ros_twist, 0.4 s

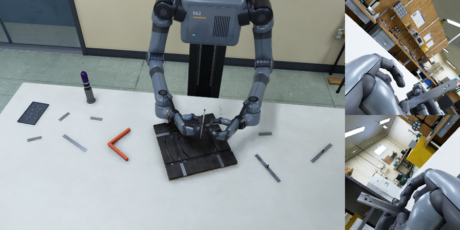R 529 1 140, -1 100 9, 100 1 -1, 1, tips 17 32 108, 25 56 109, 6 44 69, -13 41 61. L 533 30 130, 0 -100 0, -100 0 0, 12, tips 18 -27 108, 26 -66 109, 6 -44 75, -13 -40 67. Base. Camera 1376 -25 1087, -68 -9 -73, -12 99 0

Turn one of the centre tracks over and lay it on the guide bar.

right_twist: {linear: {x: 0.001, y: -0.033, z: -0.007}, angular: {x: -0.02, y: 0.00, z: 0.00}}
right_gripper: {position: 0.000}
right_thumb: {thumb_x: 0.000, thumb_y: 0.000, thumb_z: 0.000}
right_index: {index_x: 0.000, index_y: 0.000, index_z: 0.000}
right_middle: {middle_x: 0.000, middle_y: 0.000, middle_z: 0.000}
right_ring: {ring_x: 0.000, ring_y: 0.000, ring_z: 0.000}
left_twist: {linear: {x: 0.004, y: 0.034, z: -0.001}, angular: {x: 0.04, y: 0.01, z: -0.02}}
left_gripper: {position: 0.013}
left_thumb: {thumb_x: 0.000, thumb_y: 0.000, thumb_z: 0.000}
left_index: {index_x: 0.000, index_y: 0.000, index_z: 0.000}
left_middle: {middle_x: 0.000, middle_y: 0.000, middle_z: 0.000}
left_ring: {ring_x: 0.000, ring_y: 0.000, ring_z: 0.000}
cmd_vel: {linear: {x: 0.000, y: 0.000}, angular: {z: 0.000}}
